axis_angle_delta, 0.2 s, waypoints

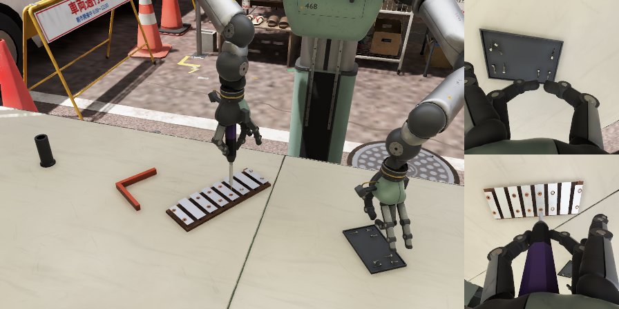R 567 -184 182, -1 0 -100, -84 54 1, 21, tips 0 -22 144, 23 87 142, 0 17 145, -23 78 145. L 607 208 53, 4 -9 -100, -82 -57 1, 6, tips 0 12 129, 23 -102 129, 0 -11 131, -23 -102 129. Base. Camera 1503 81 808, -80 -23 -56, -28 96 1

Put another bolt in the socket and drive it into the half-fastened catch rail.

right position: 0.0 -0.3 -0.8; rotation: -0.94 0.02 -0.34 0.2; gripper: 0.7; thumb: 0.0 2.2 -0.9; index: 0.0 0.2 -0.2; middle: 0.0 -3.4 -1.9; ring: 0.0 0.0 0.0
left position: 0.1 0.4 -0.4; rotation: 0.93 0.35 0.08 1.8; gripper: 0.6; thumb: 0.0 0.1 0.0; index: 0.0 0.0 0.0; middle: 0.0 0.0 0.0; ring: 0.0 0.0 0.0
base: 0.0 0.0 0.0
